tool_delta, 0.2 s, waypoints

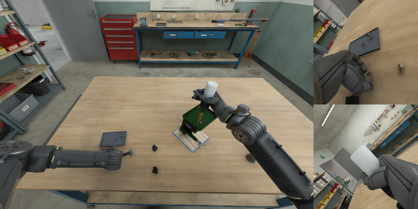R 150 301 370, -94 0 34, 34 -8 94, 0, tips 15 44 98, 17 47 105, 4 35 100, -11 44 104, -24 54 93. L -218 674 291, 0 100 0, 57 0 -82, 6, tips 14 -26 91, 15 -52 91, 6 -36 62, -8 -34 56, -18 -33 50. Base. Camera 672, 0 69 72, 100 0 0

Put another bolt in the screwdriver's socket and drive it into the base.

R501500500500499500500t507527479i499470482m500500500r500500500l501499500 L499500502500500500499t501498499i500500500m500500500r500500500l500500500 B500500500
